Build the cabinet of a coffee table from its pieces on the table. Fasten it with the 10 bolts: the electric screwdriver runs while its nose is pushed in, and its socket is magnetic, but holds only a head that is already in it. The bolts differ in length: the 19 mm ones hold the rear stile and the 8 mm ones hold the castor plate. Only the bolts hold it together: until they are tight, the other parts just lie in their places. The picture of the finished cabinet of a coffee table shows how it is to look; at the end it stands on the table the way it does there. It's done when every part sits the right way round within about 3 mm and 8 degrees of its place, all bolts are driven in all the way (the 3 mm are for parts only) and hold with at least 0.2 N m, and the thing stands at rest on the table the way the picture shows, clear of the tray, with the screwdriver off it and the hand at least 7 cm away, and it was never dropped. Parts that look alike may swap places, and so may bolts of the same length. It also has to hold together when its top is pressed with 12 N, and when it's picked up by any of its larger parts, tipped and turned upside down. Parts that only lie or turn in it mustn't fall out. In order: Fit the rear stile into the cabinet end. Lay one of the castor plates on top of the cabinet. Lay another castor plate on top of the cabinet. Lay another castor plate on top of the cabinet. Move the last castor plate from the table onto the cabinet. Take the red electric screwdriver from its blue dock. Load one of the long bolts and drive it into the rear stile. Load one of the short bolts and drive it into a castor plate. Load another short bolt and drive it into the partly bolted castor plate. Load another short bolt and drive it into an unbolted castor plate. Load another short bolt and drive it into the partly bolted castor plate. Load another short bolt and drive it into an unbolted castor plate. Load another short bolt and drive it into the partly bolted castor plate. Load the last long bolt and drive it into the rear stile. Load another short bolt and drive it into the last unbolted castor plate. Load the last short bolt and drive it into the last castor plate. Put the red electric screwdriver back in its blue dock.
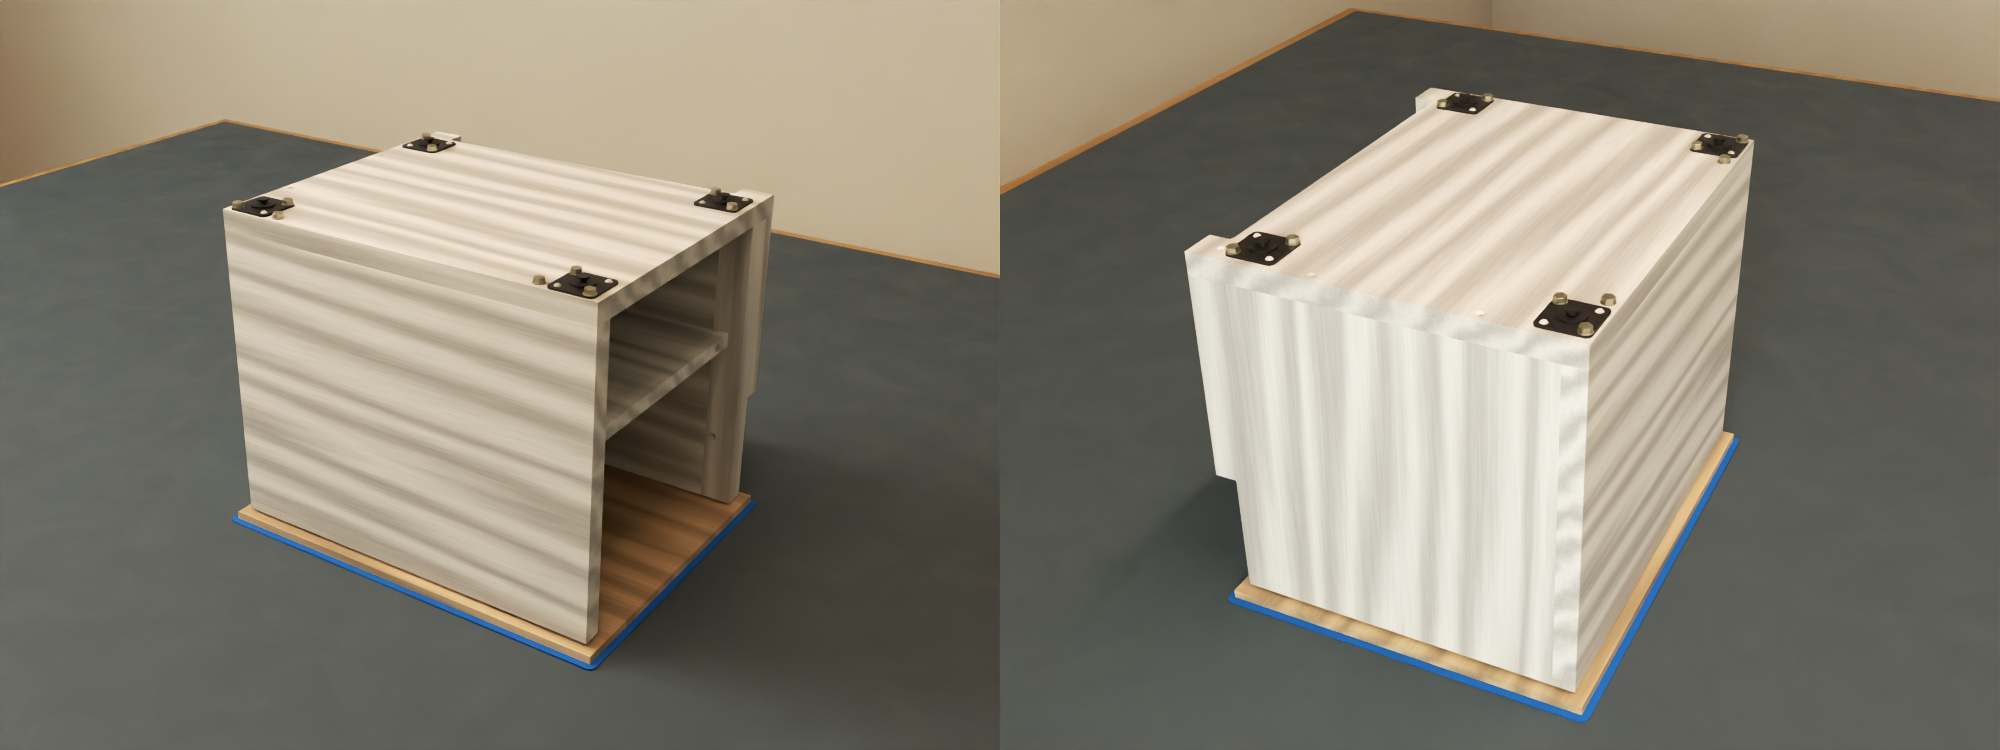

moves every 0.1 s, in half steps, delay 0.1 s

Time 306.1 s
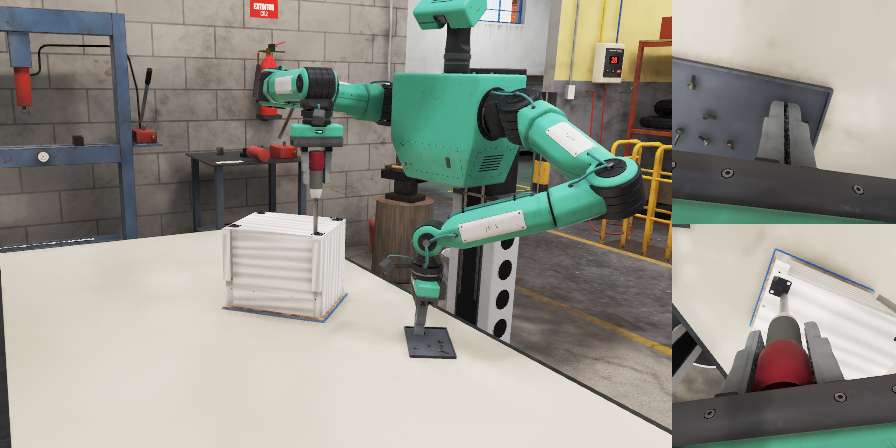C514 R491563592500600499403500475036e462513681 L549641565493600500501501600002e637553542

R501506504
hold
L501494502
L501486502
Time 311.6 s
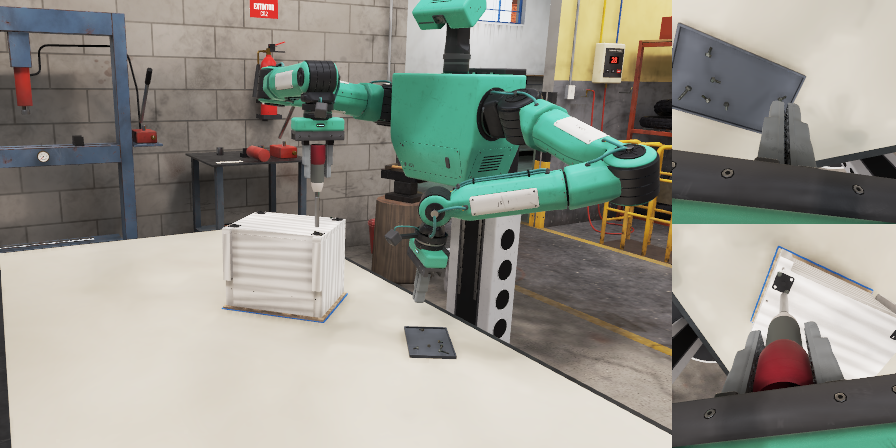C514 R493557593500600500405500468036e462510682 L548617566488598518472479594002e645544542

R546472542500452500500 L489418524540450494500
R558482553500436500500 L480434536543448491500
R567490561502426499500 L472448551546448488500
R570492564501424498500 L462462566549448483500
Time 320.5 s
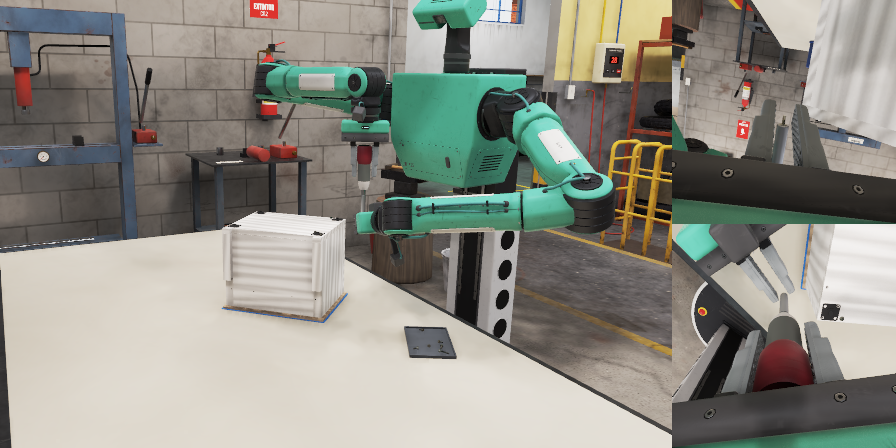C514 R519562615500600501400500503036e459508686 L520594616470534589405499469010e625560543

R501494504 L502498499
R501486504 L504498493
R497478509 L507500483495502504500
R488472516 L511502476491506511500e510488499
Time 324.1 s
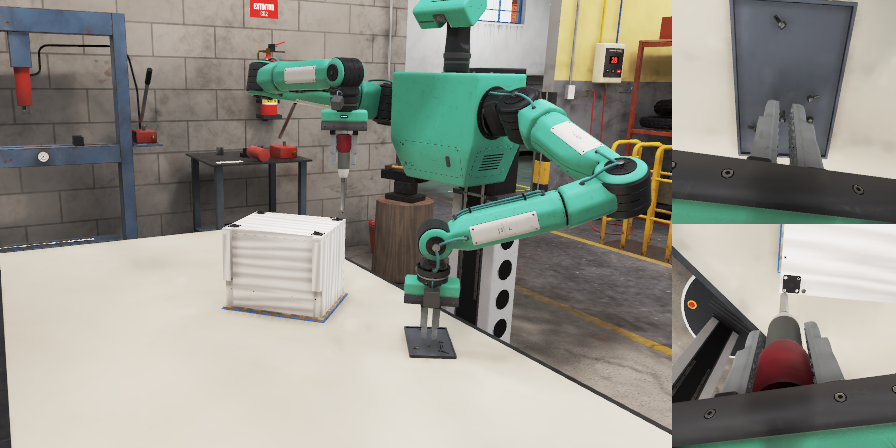C514 R507557627501600500400501503036e452507702 L553637552501600507599500484010e641553543

hold
hold
hold
hold
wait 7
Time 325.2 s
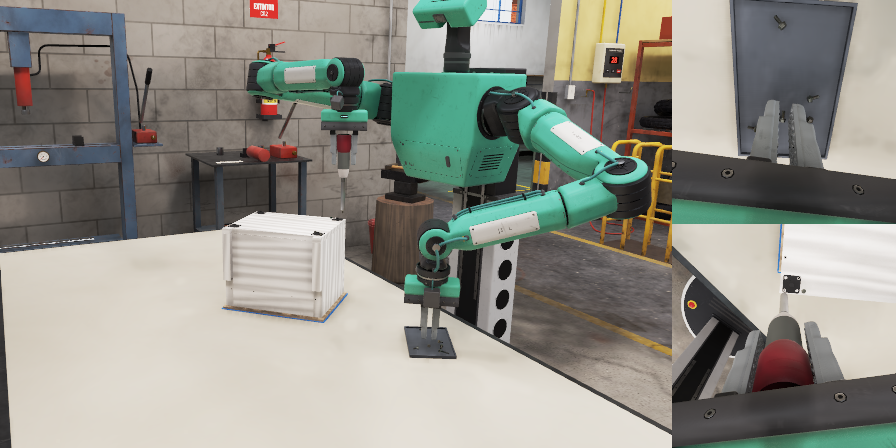C514 R507557627501600500400501503036e452507702 L553637552501600507599500485010e641553543

hold
hold
hold
hold
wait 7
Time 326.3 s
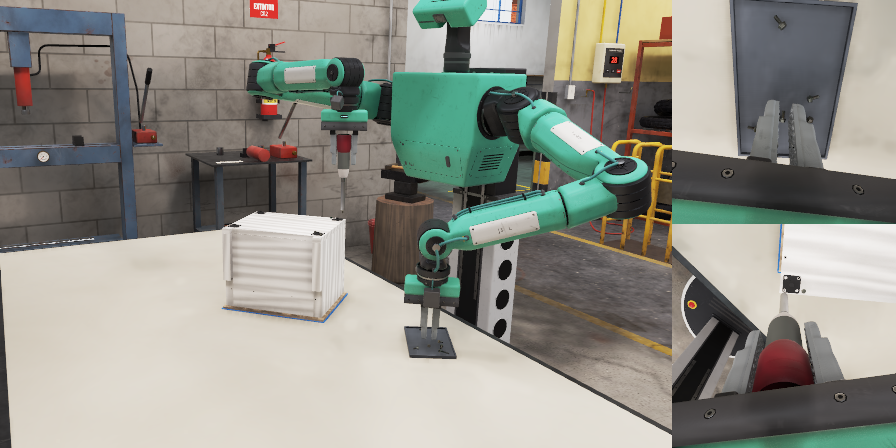C514 R507557627501600500400501503036e452507702 L553637552501600507599500485010e641553543

hold
hold
hold
hold
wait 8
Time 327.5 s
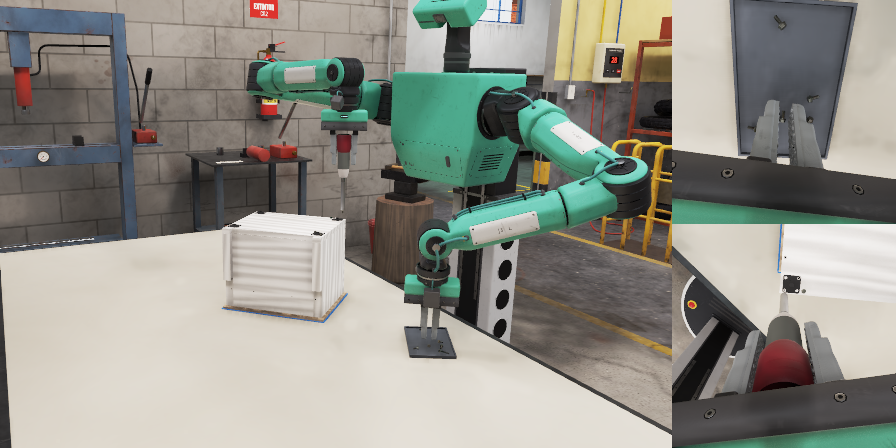C514 R507557627501600500400501503036e452507702 L553637552501600507599500485010e641553543

hold
hold
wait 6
R501500502
R499506502
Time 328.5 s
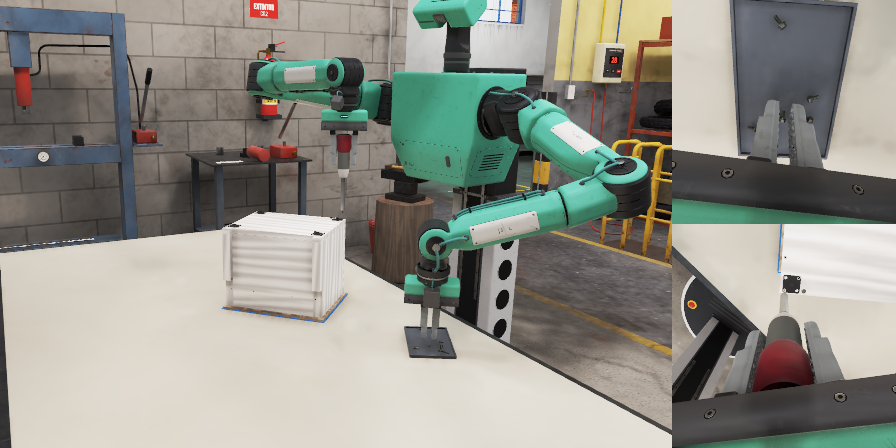C514 R507557627501600500400501503036e452507702 L553637552501600507599500485010e641553543

R499512502
R499512502
R501510502
R501508504
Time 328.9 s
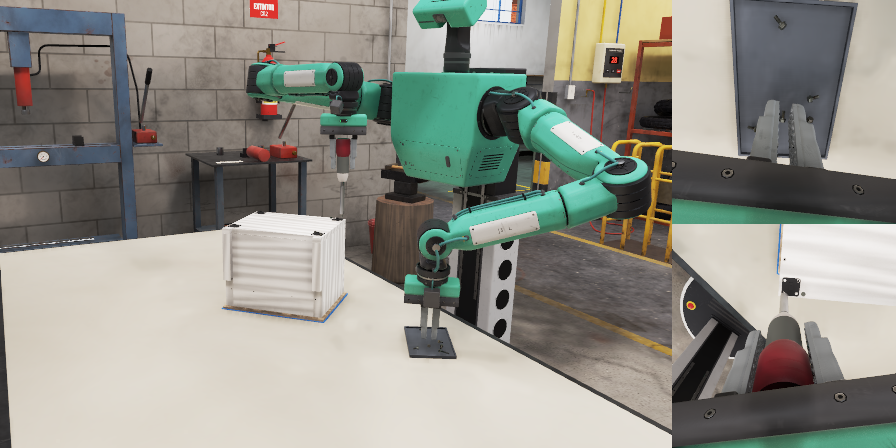C514 R507560627501600500400501503036e452509702 L553637552501600507599500485010e641553543

R503506503
hold
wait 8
R499500504
R499502504
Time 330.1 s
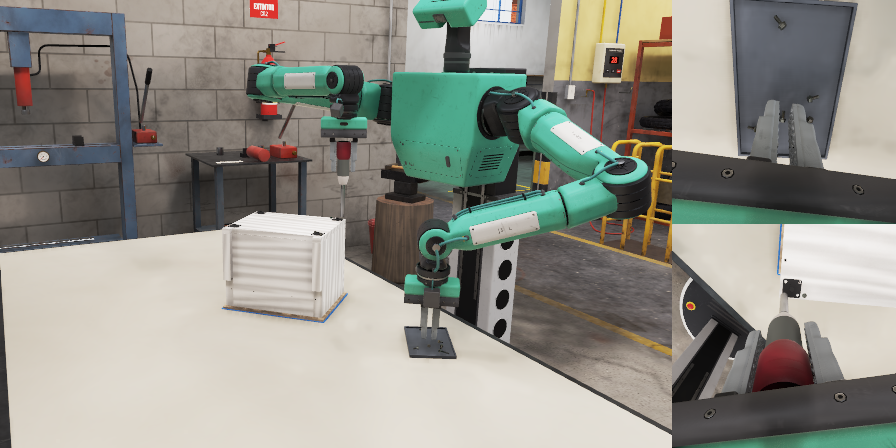C514 R507561627501600500400501503036e451510702 L553637552501600507599500485010e641553543

hold
R501502502
hold
hold
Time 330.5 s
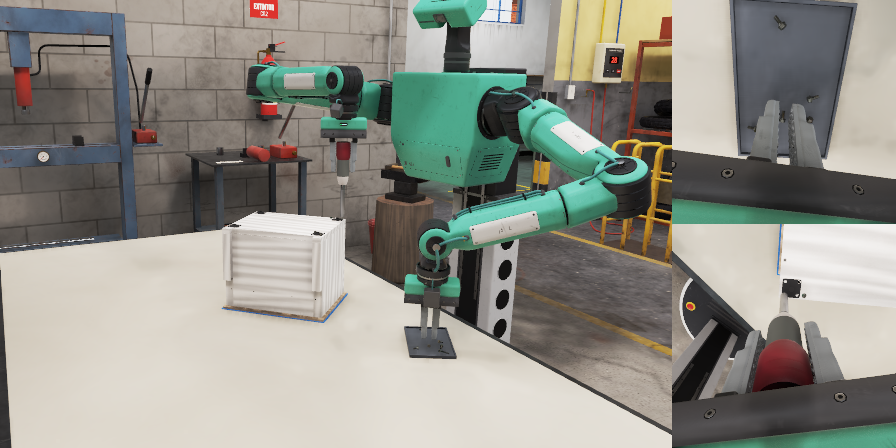C514 R507561627501600500400501503036e451510702 L553637552501600507599500485010e641553543

hold
hold
hold
hold
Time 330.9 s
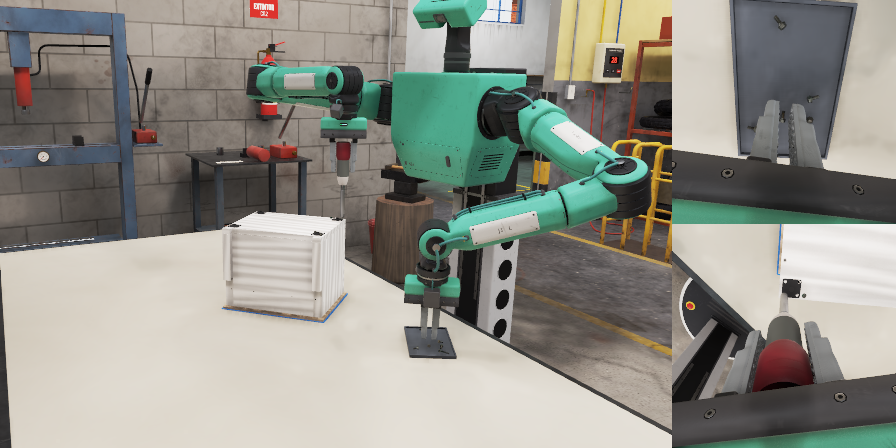C514 R507561627501600500400501503036e451510702 L553637552501600507599500485010e641553543

hold
hold
R498498501
hold
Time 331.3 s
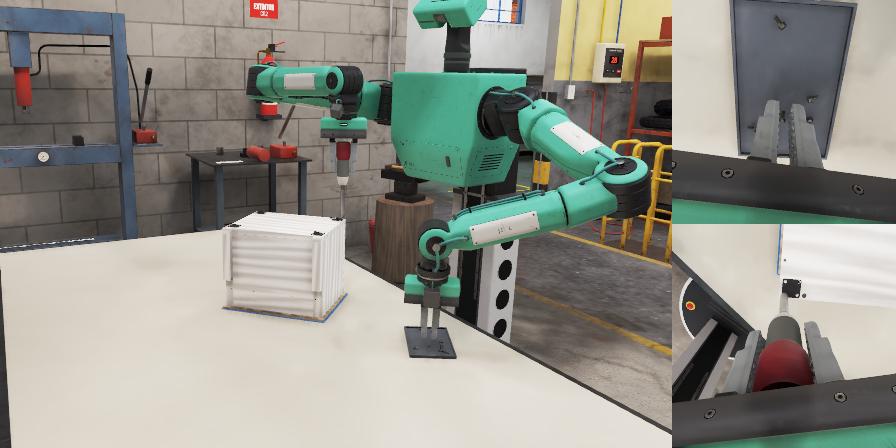C514 R507561627501600500400501503036e451510702 L553637552501600507599500485010e641553543

R500498500
hold
R501500504
R502500506
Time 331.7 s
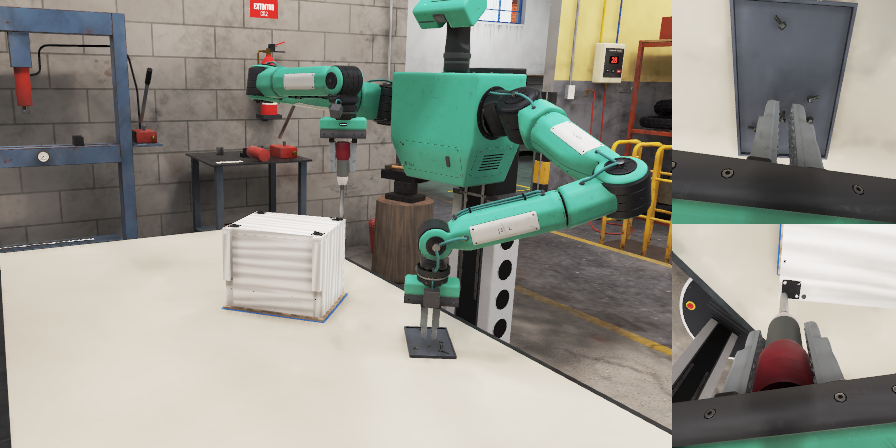C514 R507561627501600500400501503036e452510702 L553637552501600507599500485010e641553543

hold
hold
hold
hold
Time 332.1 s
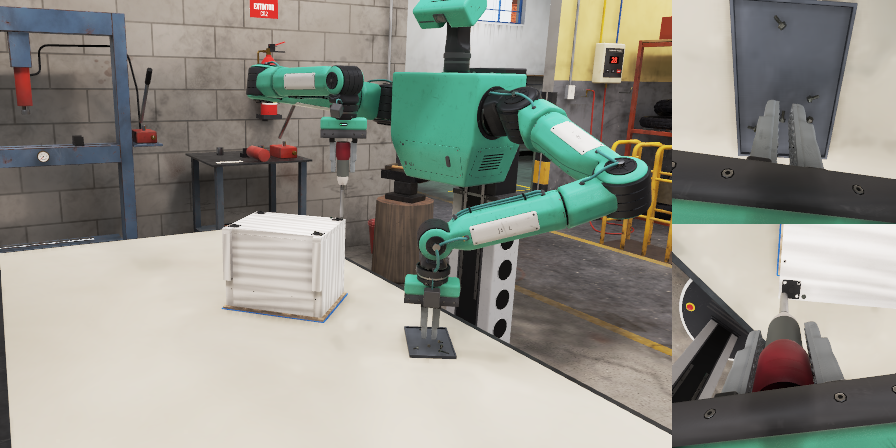C514 R507561627500600500400500503036e451510702 L553637552501600507599500485010e641553543

hold
hold
hold
hold
